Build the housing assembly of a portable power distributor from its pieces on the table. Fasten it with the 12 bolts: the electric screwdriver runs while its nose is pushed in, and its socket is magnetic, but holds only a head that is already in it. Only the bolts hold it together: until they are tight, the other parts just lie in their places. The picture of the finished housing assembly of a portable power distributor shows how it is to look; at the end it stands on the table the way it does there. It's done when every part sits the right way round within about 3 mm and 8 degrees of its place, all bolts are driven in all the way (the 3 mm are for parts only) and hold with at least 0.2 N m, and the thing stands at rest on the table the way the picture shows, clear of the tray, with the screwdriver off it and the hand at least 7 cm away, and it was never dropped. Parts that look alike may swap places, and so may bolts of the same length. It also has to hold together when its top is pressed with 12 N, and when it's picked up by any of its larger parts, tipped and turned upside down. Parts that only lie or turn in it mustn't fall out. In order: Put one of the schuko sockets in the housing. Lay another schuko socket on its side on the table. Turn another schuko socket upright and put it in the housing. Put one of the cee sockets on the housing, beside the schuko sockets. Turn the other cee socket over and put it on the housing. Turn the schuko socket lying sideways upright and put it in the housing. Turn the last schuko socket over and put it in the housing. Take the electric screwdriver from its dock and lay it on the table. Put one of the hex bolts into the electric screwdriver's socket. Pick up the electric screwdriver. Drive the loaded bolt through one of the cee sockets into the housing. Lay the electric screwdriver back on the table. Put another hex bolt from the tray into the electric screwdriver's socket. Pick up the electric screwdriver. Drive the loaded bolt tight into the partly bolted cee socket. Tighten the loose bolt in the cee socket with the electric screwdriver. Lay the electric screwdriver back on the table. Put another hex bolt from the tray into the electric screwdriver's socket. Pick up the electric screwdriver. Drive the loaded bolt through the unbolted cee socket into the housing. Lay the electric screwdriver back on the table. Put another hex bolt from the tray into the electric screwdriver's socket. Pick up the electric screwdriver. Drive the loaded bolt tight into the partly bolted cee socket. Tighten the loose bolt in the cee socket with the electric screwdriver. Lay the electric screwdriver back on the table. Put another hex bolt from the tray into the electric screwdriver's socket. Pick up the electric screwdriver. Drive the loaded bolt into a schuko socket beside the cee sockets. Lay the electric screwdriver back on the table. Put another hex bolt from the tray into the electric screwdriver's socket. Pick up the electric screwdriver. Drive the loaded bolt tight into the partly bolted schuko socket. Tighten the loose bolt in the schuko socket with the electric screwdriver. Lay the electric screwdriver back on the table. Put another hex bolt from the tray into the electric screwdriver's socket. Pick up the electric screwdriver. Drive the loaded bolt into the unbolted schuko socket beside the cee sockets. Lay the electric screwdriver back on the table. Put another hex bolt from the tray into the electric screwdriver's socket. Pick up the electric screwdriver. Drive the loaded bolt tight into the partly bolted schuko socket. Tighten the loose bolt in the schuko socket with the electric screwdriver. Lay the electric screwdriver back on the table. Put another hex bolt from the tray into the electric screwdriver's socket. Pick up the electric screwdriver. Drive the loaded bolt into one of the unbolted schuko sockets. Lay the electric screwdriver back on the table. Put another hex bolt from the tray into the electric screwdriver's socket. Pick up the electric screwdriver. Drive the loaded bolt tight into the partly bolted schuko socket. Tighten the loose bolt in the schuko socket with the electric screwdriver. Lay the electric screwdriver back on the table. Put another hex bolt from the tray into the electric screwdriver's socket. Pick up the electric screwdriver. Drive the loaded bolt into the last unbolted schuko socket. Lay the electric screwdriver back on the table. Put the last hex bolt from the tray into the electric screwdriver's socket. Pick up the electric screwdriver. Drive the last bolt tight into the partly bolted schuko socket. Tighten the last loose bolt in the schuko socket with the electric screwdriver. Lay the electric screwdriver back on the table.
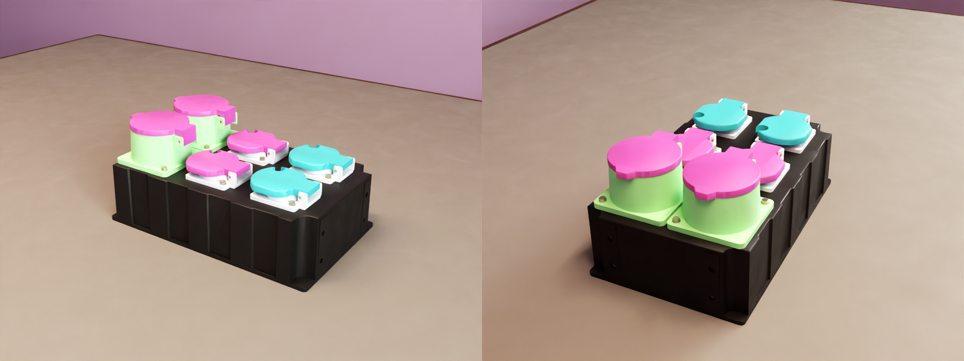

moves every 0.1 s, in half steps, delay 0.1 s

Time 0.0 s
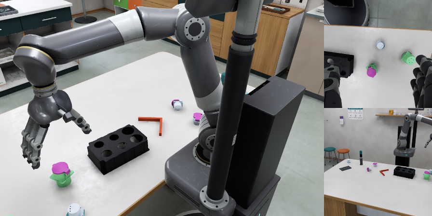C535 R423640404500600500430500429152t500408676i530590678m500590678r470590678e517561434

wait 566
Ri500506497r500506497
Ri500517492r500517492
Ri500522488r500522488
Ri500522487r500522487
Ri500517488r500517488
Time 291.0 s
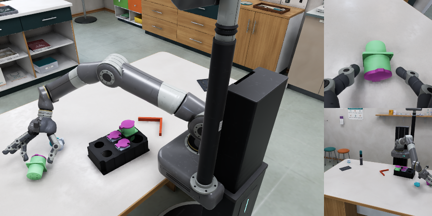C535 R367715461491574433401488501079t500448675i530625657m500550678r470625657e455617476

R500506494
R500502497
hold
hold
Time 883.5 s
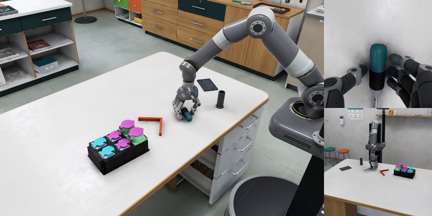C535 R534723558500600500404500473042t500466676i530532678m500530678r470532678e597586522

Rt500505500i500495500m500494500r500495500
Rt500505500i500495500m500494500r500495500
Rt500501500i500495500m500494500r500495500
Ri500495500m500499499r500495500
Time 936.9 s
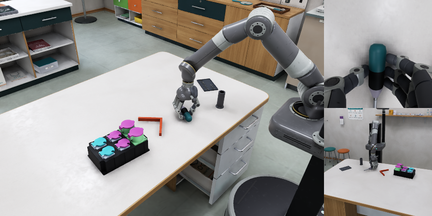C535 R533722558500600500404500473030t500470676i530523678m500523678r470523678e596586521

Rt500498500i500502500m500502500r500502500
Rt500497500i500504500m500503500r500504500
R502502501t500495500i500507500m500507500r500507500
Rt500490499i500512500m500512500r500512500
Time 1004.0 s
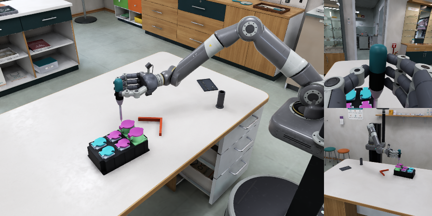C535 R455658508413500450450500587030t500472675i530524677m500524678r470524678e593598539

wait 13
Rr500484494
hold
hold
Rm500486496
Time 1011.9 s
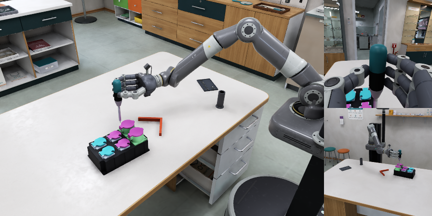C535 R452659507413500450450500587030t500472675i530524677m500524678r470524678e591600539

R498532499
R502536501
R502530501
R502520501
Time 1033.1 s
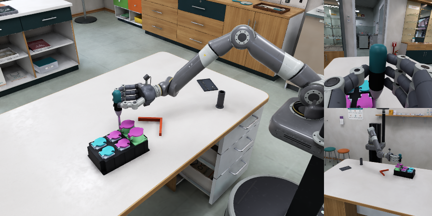C535 R452671507413499450450500587030t500471676i530524677m500524678r470524678e587608541

R500516500
hold
R500518500
hold
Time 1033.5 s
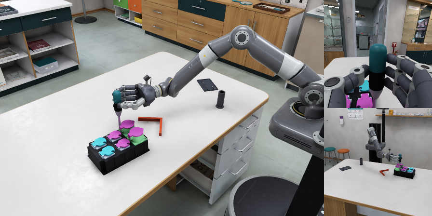C535 R452672507413499450450500587030t500471676i530524677m500524678r470524678e587608541

hold
R500518500
hold
hold
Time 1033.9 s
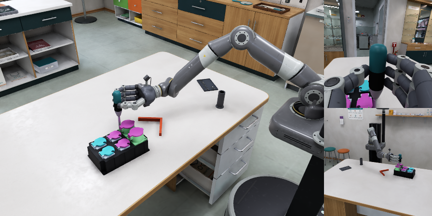C535 R452672507413499450450500587030t500471676i530524677m500524678r470524678e586608541

hold
R502518501
hold
R500518500
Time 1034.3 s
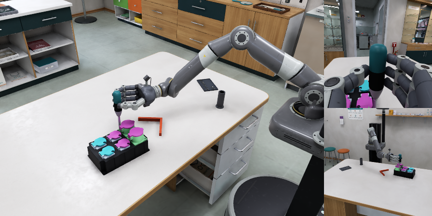C535 R452672507413499450450500587030t500471676i530524677m500524678r470524678e587608541

hold
R500518500r500486496
hold
hold
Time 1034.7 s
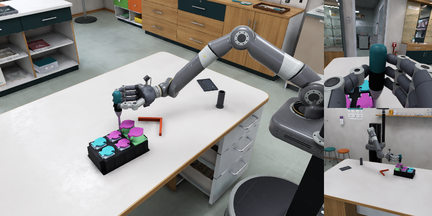C535 R452672507413499450450500587030t500471676i530524677m500524678r470524678e586609541

R500518500
Rr500486495
hold
hold
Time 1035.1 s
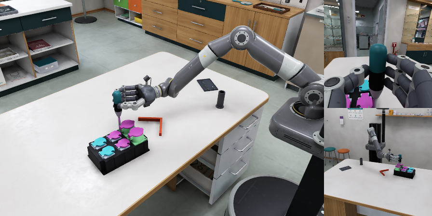C535 R452672507413499450450500587030t500471676i530524677m500524678r470524678e586609541

hold
hold
R502518501
hold
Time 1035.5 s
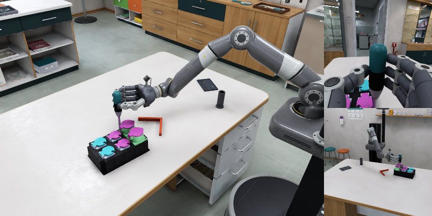C535 R452672507413499450450500587030t500471676i530524677m500524678r470524678e586609541

R500518500
hold
hold
hold
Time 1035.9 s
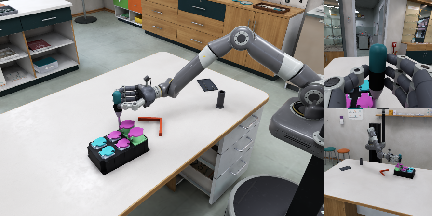C535 R452673507413499450450500587030t500471676i530524677m500524678r470524678e586609541

hold
R502518501
hold
Rt500523491m500485495r500484495
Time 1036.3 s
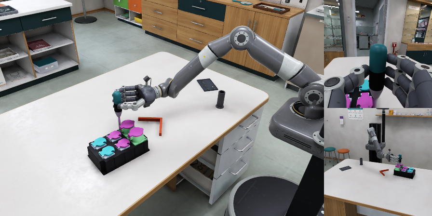C535 R452673506414499450450500586030t500472675i530525678m500525679r470525678e586609541

R502518501r500485495
R500520500t500524491m500486495
hold
hold
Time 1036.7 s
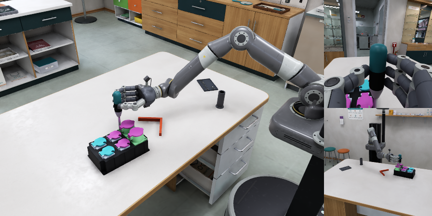C535 R452673507413498450450500587030t500472675i530524678m500524678r470524678e586609541

hold
hold
hold
hold
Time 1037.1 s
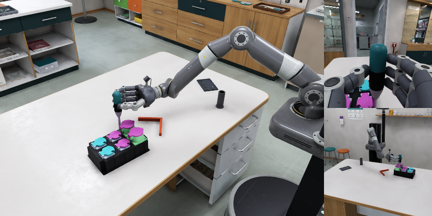C535 R452673507413498450450500587030t500472675i530524678m500524678r470524678e586609541

hold
R502512501
R502472501
R500434503
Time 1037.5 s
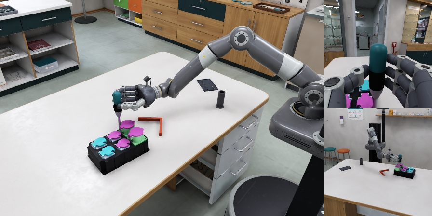C535 R452673507413499450450500587030t500472675i530524678m500524678r470524678e586609541

R502438501
R503470500
hold
hold
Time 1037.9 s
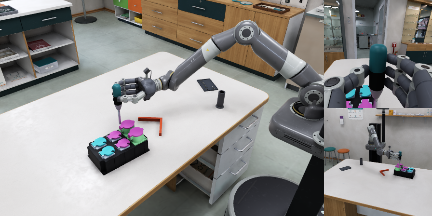C535 R452663507413500450450500587030t500472675i530524677m500524678r470524678e590602539

hold
R500498500
hold
hold
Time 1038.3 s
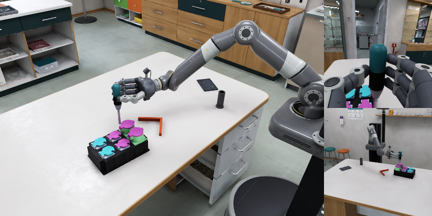C535 R452663507413500450450500587030t500472675i530524677m500524678r470524678e590602539

hold
hold
hold
hold
hold
hold
hold
hold
hold
hold
hold
hold
hold
hold
hold
hold
hold
hold
hold
hold
hold
hold
hold
hold
Rr500485495
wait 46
R503492500
R501482498
R513470497
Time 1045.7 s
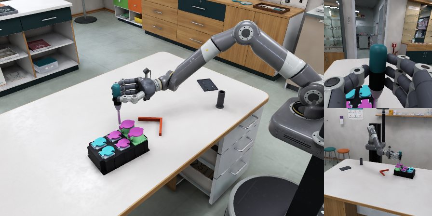C535 R452663507413500450450500587030t500472675i530524677m500524678r470524678e590602539

R529464496t500523492
R552470497
R572484492500498500500m500486495
R574498489t500524491
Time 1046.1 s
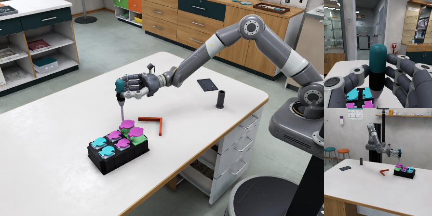C535 R461657506413500450450500587030t500471676i530524677m500524678r470524678e598592539

R560508490
R536516494
R515516497
R503510500
